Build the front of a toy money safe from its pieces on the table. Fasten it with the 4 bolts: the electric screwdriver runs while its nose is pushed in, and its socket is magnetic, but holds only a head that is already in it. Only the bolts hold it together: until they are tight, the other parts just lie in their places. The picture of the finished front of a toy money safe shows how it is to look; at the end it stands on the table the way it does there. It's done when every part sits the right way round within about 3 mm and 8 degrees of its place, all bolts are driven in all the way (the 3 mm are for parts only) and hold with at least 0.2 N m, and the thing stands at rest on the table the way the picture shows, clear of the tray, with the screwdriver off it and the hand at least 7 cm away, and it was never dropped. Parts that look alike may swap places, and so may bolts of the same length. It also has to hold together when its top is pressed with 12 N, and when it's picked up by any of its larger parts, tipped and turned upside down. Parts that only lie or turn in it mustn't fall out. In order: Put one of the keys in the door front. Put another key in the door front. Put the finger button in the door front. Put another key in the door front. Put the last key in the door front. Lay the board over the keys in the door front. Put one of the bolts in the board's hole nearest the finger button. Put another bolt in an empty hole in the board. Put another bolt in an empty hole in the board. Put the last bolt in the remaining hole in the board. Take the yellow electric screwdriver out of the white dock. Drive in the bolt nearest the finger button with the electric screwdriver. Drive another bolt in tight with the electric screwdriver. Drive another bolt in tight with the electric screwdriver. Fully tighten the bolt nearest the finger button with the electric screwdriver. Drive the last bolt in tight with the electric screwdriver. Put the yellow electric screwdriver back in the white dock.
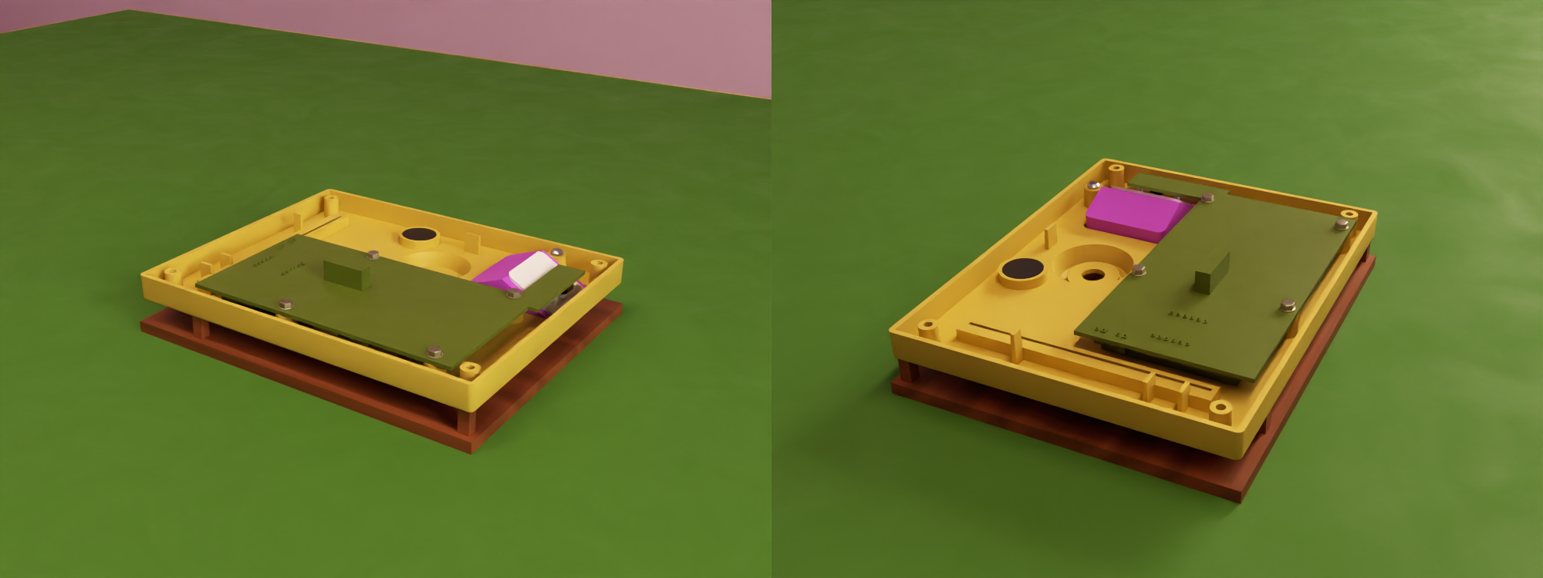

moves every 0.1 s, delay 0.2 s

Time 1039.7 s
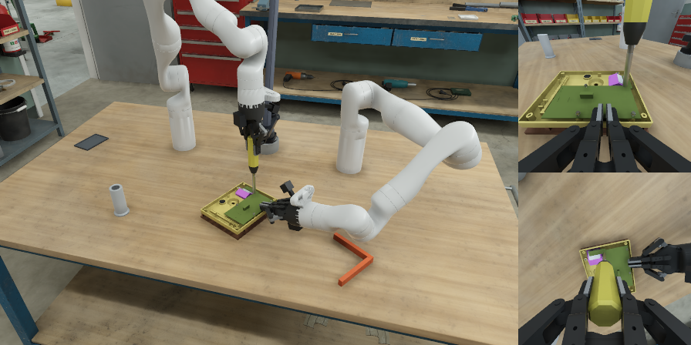C533 R495654513502600501561499421031e432543551 L503692491427530562565501576004e623626466

hold
hold
hold
hold
hold
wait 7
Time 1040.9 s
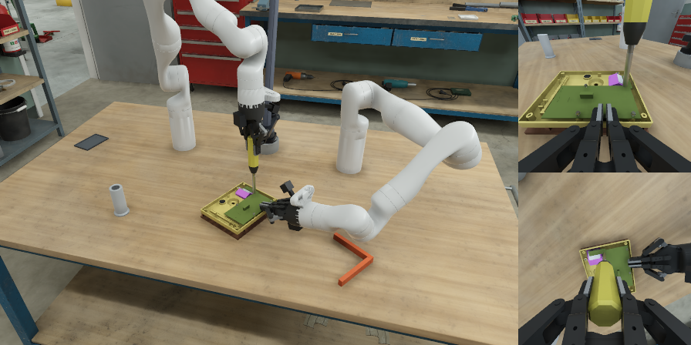C533 R495654513502600501561499421031e432543551 L503692491427530562565501576004e623626466

hold
hold
hold
hold
hold
hold
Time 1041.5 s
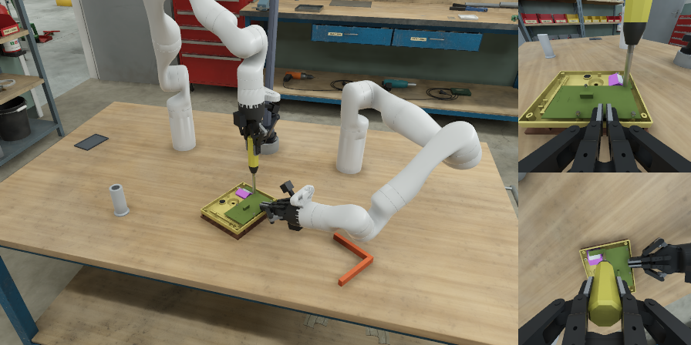C533 R495654513502600501561499421031e432543551 L503692491427530562565501576004e623626466

hold
hold
hold
hold
hold
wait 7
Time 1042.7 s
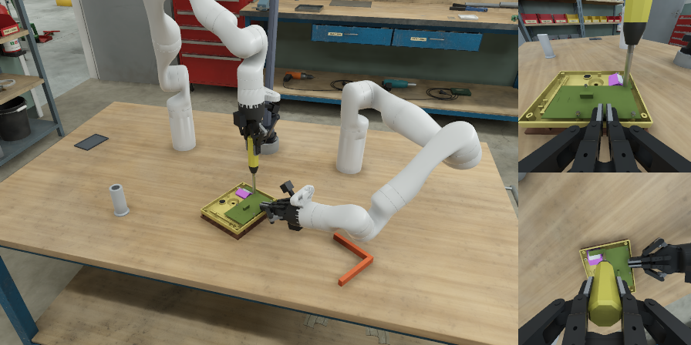C533 R495654513502600501561499421031e432543551 L503692491427530562565501576004e623626466

hold
hold
hold
hold
hold
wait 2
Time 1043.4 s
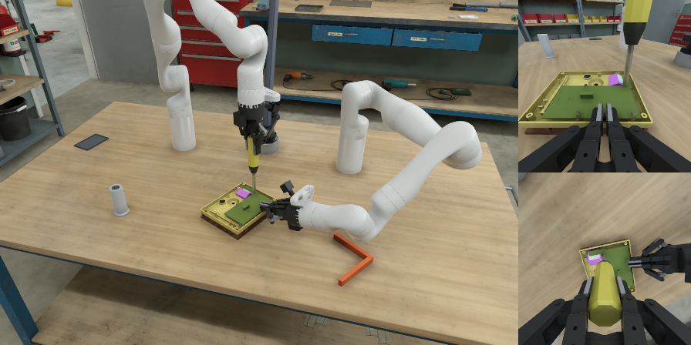C533 R495654513502600501561499421031e432543551 L503692491427530562565501576004e623626466

hold
hold
hold
hold
hold
